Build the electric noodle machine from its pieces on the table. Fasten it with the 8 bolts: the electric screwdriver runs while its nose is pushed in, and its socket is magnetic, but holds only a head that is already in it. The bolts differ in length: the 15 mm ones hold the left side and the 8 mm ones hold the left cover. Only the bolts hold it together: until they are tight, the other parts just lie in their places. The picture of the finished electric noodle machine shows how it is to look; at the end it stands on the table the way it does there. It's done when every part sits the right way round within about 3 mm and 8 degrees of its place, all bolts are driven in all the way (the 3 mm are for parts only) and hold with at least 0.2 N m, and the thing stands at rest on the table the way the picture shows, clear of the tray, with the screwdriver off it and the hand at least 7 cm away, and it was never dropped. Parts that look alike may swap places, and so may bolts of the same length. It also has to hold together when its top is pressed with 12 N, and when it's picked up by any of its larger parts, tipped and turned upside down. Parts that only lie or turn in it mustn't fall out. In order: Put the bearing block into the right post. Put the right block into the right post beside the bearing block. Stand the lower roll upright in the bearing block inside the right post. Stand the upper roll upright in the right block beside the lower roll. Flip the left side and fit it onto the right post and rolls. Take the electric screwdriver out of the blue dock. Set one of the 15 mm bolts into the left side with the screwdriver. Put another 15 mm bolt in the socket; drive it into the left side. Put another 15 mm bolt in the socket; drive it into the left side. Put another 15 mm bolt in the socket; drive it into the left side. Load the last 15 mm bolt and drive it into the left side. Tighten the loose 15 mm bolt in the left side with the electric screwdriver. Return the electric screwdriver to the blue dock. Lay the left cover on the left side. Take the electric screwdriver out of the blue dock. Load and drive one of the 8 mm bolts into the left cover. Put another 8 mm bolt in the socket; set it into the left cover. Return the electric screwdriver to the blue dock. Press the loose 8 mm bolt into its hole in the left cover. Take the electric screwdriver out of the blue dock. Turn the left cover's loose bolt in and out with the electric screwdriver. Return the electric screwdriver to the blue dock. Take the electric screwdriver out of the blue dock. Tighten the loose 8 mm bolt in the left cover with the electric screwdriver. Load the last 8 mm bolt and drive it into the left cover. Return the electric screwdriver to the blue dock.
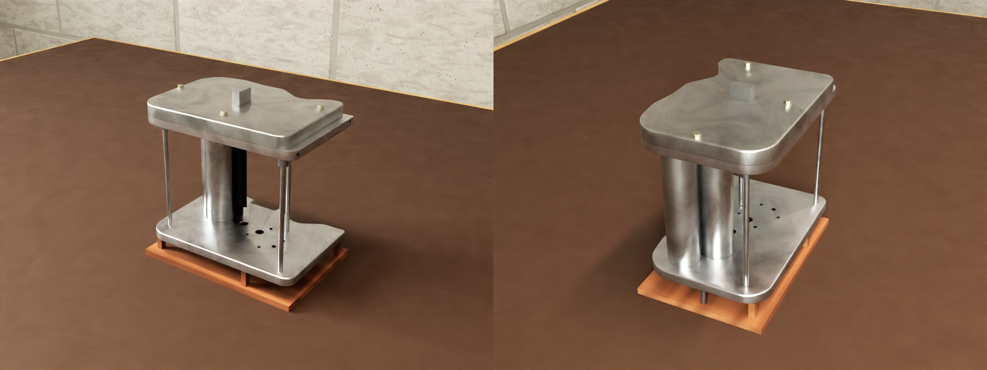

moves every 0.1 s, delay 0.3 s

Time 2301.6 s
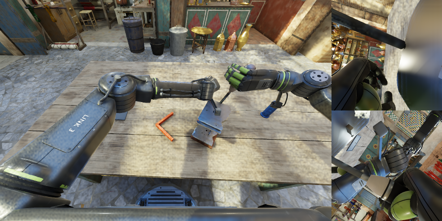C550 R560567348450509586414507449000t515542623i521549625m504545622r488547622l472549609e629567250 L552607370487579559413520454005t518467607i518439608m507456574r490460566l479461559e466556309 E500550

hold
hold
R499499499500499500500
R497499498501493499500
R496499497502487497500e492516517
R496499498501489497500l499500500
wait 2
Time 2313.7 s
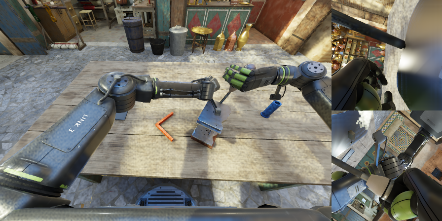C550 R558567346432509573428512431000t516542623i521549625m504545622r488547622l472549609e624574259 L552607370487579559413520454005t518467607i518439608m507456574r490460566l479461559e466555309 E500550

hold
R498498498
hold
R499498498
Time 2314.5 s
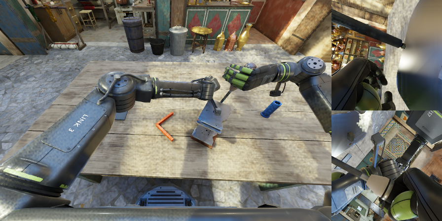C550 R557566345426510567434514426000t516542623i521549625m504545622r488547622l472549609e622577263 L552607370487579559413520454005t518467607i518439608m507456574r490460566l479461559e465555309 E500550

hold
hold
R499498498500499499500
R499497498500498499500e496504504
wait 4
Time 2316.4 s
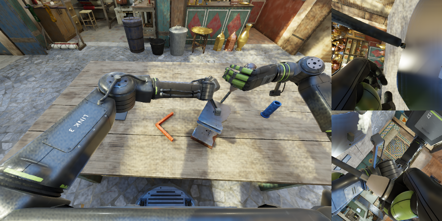C550 R557566345425510566436514425000t516542623i521549625m504545622r488547622l472550609e621578264 L552608370487579559413520454005t518467607i518439608m507456574r490460566l479461559e466556309 E500550

hold
hold
hold
hold
hold
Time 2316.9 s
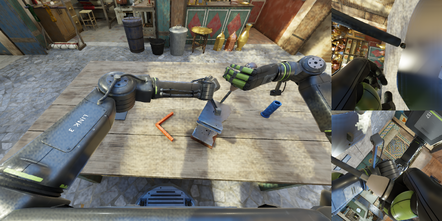C550 R557566345425510566436514425000t516542623i521549625m504545622r488547622l472549609e620579264 L552607370487579559413520454005t518467607i518439608m507456574r490460566l479461559e465555309 E500550

hold
hold
hold
hold
hold
R499497499e497504502
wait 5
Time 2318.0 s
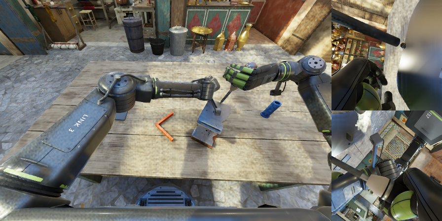C550 R557566345425510566436514425000t516542623i521549625m504545622r488547622l472549609e620580265 L552607370487579559413520454005t518467607i518439608m507456574r490460566l479461559e465555309 E500550

hold
hold
Rl501499500
hold
hold
Rl500498499
R499497498
R499496498t507524489e497504502
R499496498l501500500
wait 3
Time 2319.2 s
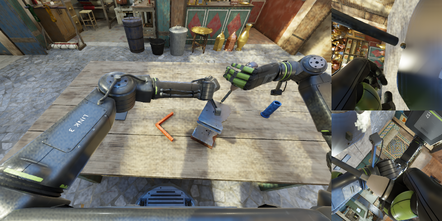C550 R557565345425510566436514425000t515542623i521549625m504545622r488547622l472548609e619581265 L552607370487579559413520454005t518467607i518439608m507456574r490460566l479461559e465555309 E500550

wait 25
Rl500499500
hold
hold
hold
hold
hold
Rl502499500
hold
hold
Rl501499499
hold
hold
hold
hold
hold
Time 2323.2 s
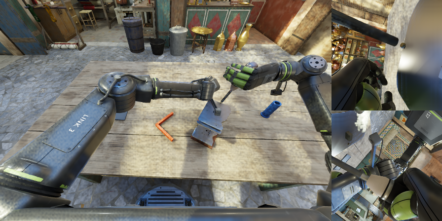C550 R557565345425510566436514425000t515542623i521549625m504545622r488547622l473548609e619581265 L552608370487579559413520454005t518467607i518439608m507456574r490460566l479461559e465555309 E500550

hold
hold
hold
hold
hold
hold
Rt508524489l500501500
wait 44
Rl501500500
hold
hold
hold
hold
hold
hold
hold
hold
hold
hold
hold
hold
Rl499500500
hold
hold
Rl501499500
hold
hold
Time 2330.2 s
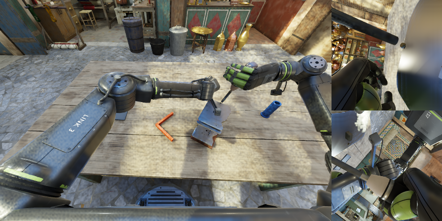C550 R557565345425510566436514425000t515542623i521549625m504545622r488547622l472549609e619581265 L552608370487579559413520454005t518467607i518439608m507456574r490460566l479461559e465555309 E500550

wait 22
Rl501499500
hold
hold
hold
hold
hold
hold
hold
hold
hold
Rl500499499
hold
hold
hold
Rl501500500
hold
hold
hold
hold
hold
hold
hold
hold
hold
hold
hold
hold
hold
hold
hold
hold
hold
hold
hold
Rl499500500
hold
hold
Rl501500500
Rl502499500
hold
hold
hold
hold
hold
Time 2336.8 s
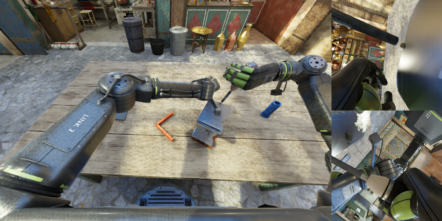C550 R557565345425510566436514425000t515542623i521549625m504545622r488547622l473549609e619581265 L552608370487579559413520454005t518467607i518439608m507456574r490460566l479461559e465555309 E500550

hold
hold
Rl500499500
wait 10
Rl501499500
hold
Rl502499499
hold
Rt507524489
Rl500501500
hold
hold
hold
hold
hold
hold
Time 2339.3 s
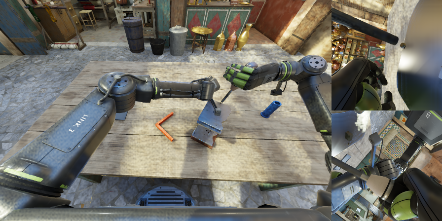C550 R557565345425510566436514425000t515542623i521549625m504545622r488547622l472549609e619581265 L552608370487579559413520454005t518467607i518439608m507456574r490460566l479461559e465555309 E500550

hold
hold
hold
hold
hold
hold
hold
hold
Rt508524489
hold
hold
hold
hold
Rl499500500
hold
hold
Rl501499500
hold
hold
hold
hold
hold
Rl501499500
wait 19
Rl502499499
hold
Rl501499500
Rl500501500
hold
Rl500499500
Rl499500500
hold
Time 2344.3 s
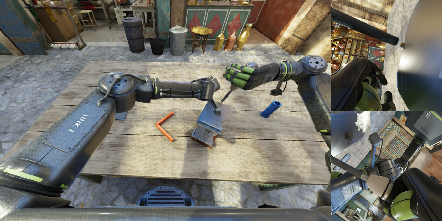C550 R557565345425510566436514425000t515542623i521549625m504545622r488547622l473549609e619581265 L552608370487579559413520454005t518467607i518439608m507456574r490460566l479461559e465555309 E500550

Rl501499500
hold
hold
hold
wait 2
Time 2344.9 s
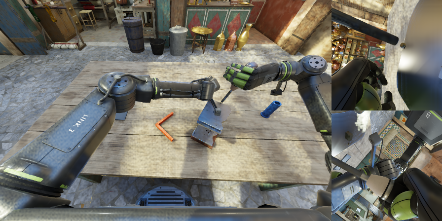C550 R557565345425510566436514425000t515542623i521549625m504545622r488547622l472549609e619581265 L552608370487579559413520454005t518467607i518439608m507456574r490460566l479461559e465555309 E500550

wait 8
Rl502499499
hold
hold
Rl499500500
Rl499501500
hold
Rl501500500
hold
hold
hold
hold
hold
hold
R498499498501500499500e497506501
R497499496502500498500
R496500495502500498500e497507499
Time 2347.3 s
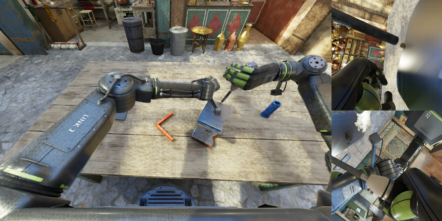C550 R557565345425510566436514425000t515542623i521549625m504545622r488547622l473549609e619581265 L552608370487579559413520454005t518467607i518439608m507456574r490460566l479461559e465555309 E500550

R497499495503501498500
R496500495503501498500
R496500494504501497500
R496500494504501497500
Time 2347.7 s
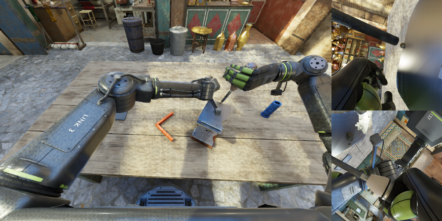C550 R556565343426509566436518425000t515542623i521549625m504545622r488547622l473549609e618584265 L552607370487579559413520454005t518467607i518439608m507456574r490460566l479461559e465555309 E500550

R497499494503500498500
R497499495502500498500
R497499496
R497499497501500499500
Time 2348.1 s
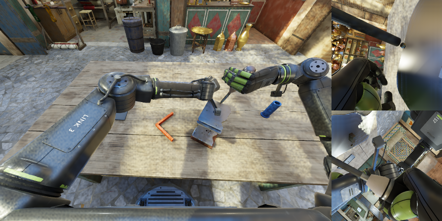C550 R555566342427508568435524428000t515542623i521549625m504545622r488547622l473549609e619584262 L552608370487579559413520454005t518467607i518439608m507456574r490460566l479461559e466556309 E500550

Rl499500500
hold
hold
Rl501499500
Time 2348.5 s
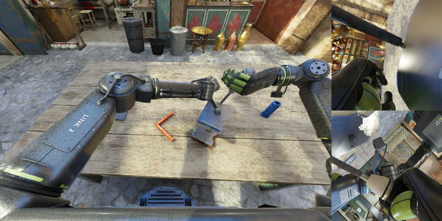C550 R554567341427507568436526428000t515542623i521549625m504545622r488547622l473549609e619584261 L552608370487579559413520454005t518467607i518439608m507456574r490460566l479461559e466556309 E500550

Rl502499500
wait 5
Rl500499500
hold
hold
hold
hold
Rl502499499
hold
hold
Rl499500500
hold
hold
Rl501499500
Rl502499500
hold
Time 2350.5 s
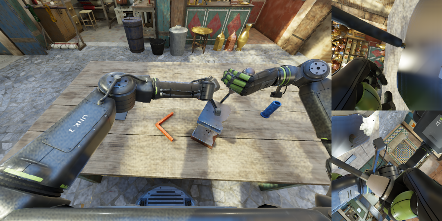C550 R554567341427507568436526428000t515542623i521549625m504545622r488547622l471548609e619585261 L552608370487579559413520454005t518467607i518439608m507456574r490460566l479461559e466556309 E500550

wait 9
Rl500499500
hold
hold
hold
Rl502500499
hold
hold
hold
Rl500501500
hold
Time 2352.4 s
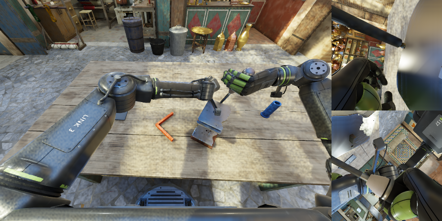C550 R554567341427507568436526428000t515542623i521549625m504545622r488547622l473548608e619585261 L552608370487579559413520454005t518467607i518439608m507456574r490460566l479461559e466556309 E500550

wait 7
Rl499500500
hold
hold
Rl501500500
hold
hold
hold
hold
hold
hold
R499497499
R499496499501501500500
R499497499
hold
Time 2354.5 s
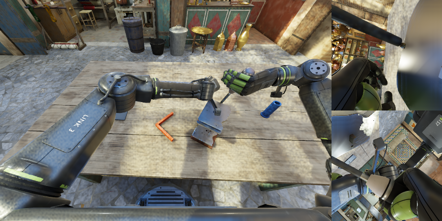C550 R554567341427507568436526428000t515542623i521549625m504545622r488547622l472550609e619585261 L552608370487579559413520454005t518467607i518439608m507456574r490460566l479461559e466556309 E500550

hold
hold
hold
hold
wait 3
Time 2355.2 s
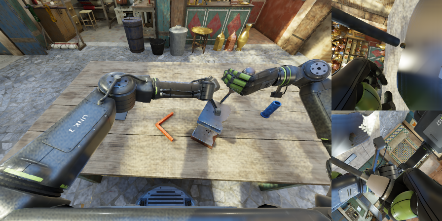C550 R555566341427506569435527429000t515542623i521549625m504545622r488547622l472550609e619585261 L552608370487579559413520454005t518467607i518439608m507456574r490460566l479461559e466556309 E500550

hold
hold
hold
hold
hold
hold
hold
hold
hold
hold
hold
hold
hold
hold
hold
Rl499500500
hold
hold
Rl501499500
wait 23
Rl501499500
hold
hold
hold
hold
hold
hold
hold
R498497498499499500500
hold
R498497498
hold
hold
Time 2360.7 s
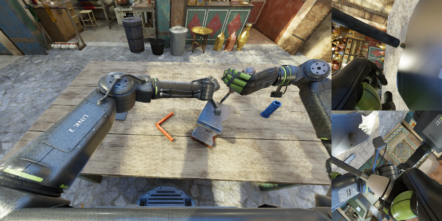C550 R554566341427506568435526428000t515542623i521549625m504545622r488547622l472549609e619585261 L552608370487579559413520454005t518467607i518439608m507456574r490460566l479461559e466556309 E500550

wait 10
Rl500499500
hold
hold
hold
hold
hold
hold
hold
Rl501499500
hold
hold
Rl502499499
hold
hold
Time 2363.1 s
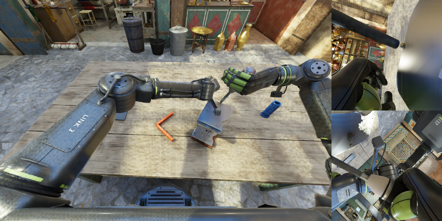C550 R554566341427506568435526428000t515542623i521549625m504545622r488547622l472549609e619585262 L552608370487579559413520454005t518467607i518439608m507456574r490460566l479461559e466556309 E500550

hold
Rl500501500
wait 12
Rl499500500
hold
hold
Rl501499500
hold
hold
hold
hold
hold
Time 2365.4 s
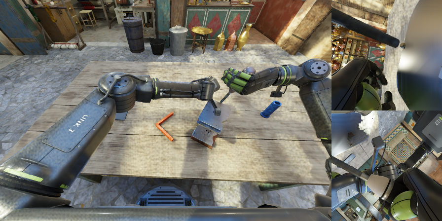C550 R554566341427506568435526428000t515542623i521549625m504545622r488547622l472549609e619585262 L552608370487579559413520454005t518467607i518439608m507456574r490460566l479461559e466556309 E500550

hold
hold
hold
Rl501499500
hold
hold
hold
hold
hold
R499499500
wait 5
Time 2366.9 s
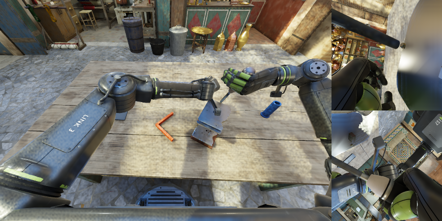C550 R554566341427506568435526428000t515542623i521549625m504545622r488547622l472549609e619585262 L552608370487579559413520454005t518467607i518439608m507456574r490460566l479461559e466556309 E500550

R499498499500501499500
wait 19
Rl501499499
hold
hold
Rl501500500
hold
Rl500501500
hold
hold
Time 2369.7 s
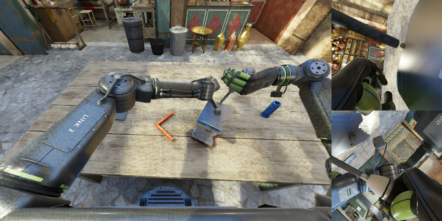C550 R554566341427506569435526429000t515542623i521549625m504545622r488547622l473549609e619585262 L552608370487579559413520454005t518467607i518439608m507456574r490460566l479461559e466556309 E500550

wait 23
Rl500501500
hold
hold
hold
hold
R499498499500500500500
hold
hold
hold
hold
